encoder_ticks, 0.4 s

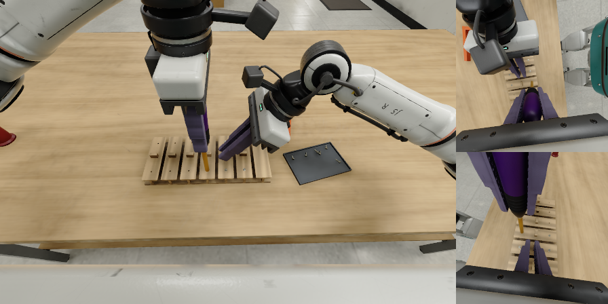R joints 64 35 -63 115 -95 76 -17, 398 6 57, 0 57 -82, 100 0 0, 11. L joints 89 19 -65 109 97 -114 2, 363 49 155, 1 0 -100, -100 0 -1, 31. Torso joints 222. Base. Camera 142 0 420, 58 0 -82, 0 -100 0
2780,2449,1330,3351,971,2907,1849,11,3062,2259,1310,3287,3153,751,2067,31,222,0,0,2048

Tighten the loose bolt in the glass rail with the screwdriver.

2780,2447,1328,3349,972,2910,1849,11,3059,2259,1306,3286,3150,753,2065,0,222,0,0,2048
